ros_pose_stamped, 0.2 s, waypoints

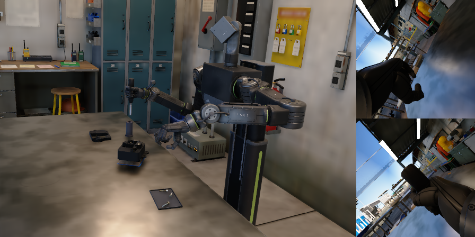R 437 -393 293, 64 76 7, 75 -65 16, 0, tips 31 54 86, 16 29 61, 5 27 61, -7 23 58, -18 23 58. L 554 368 262, 42 5 -91, -80 49 -35, 9, tips 15 -24 90, 15 -55 92, 5 -37 62, -8 -34 55, -18 -33 50. Base. Camera 1020 1390 699, -43 -86 -28, -90 43 6
right_pose: {position: {x: 0.4372, y: -0.3928, z: 0.2931}, orientation: {x: -0.593, y: -0.335, z: -0.687, w: 0.254}}
right_gripper: {position: 0.0000}
right_thumb: {thumb_x: 0.0307, thumb_y: 0.0542, thumb_z: 0.0857}
right_index: {index_x: 0.0163, index_y: 0.0287, index_z: 0.0611}
right_middle: {middle_x: 0.0046, middle_y: 0.0273, middle_z: 0.0609}
right_ring: {ring_x: -0.0075, ring_y: 0.0234, ring_z: 0.0581}
right_little: {little_x: -0.0177, little_y: 0.0229, little_z: 0.0575}
left_pose: {position: {x: 0.5539, y: 0.3679, z: 0.2621}, orientation: {x: -0.499, y: 0.839, z: -0.090, w: 0.198}}
left_gripper: {position: 0.0090}
left_thumb: {thumb_x: 0.0145, thumb_y: -0.0241, thumb_z: 0.0903}
left_index: {index_x: 0.0146, index_y: -0.0546, index_z: 0.0917}
left_middle: {middle_x: 0.0054, middle_y: -0.0369, middle_z: 0.0619}
left_ring: {ring_x: -0.0081, ring_y: -0.0341, ring_z: 0.0554}
left_little: {little_x: -0.0179, little_y: -0.0328, little_z: 0.0498}
base: {forward: 0.0000, left: 0.0000, turn_left: 0.000}

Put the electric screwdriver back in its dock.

right_pose: {position: {x: 0.4345, y: -0.4405, z: 0.2694}, orientation: {x: -0.616, y: -0.290, z: -0.703, w: 0.203}}
right_thumb: {thumb_x: 0.0282, thumb_y: 0.0629, thumb_z: 0.0801}
right_index: {index_x: 0.0181, index_y: 0.0378, index_z: 0.0424}
right_middle: {middle_x: 0.0044, middle_y: 0.0384, middle_z: 0.0461}
right_ring: {ring_x: -0.0089, ring_y: 0.0366, ring_z: 0.0420}
right_little: {little_x: -0.0195, little_y: 0.0340, little_z: 0.0377}
left_pose: {position: {x: 0.5456, y: 0.3693, z: 0.2588}, orientation: {x: -0.535, y: 0.819, z: -0.155, w: 0.140}}
left_gripper: {position: 0.0088}
left_thumb: {thumb_x: 0.0146, thumb_y: -0.0247, thumb_z: 0.0911}
left_index: {index_x: 0.0147, index_y: -0.0542, index_z: 0.0916}
left_middle: {middle_x: 0.0054, middle_y: -0.0370, middle_z: 0.0621}
left_ring: {ring_x: -0.0081, ring_y: -0.0341, ring_z: 0.0555}
left_little: {little_x: -0.0176, little_y: -0.0328, little_z: 0.0492}
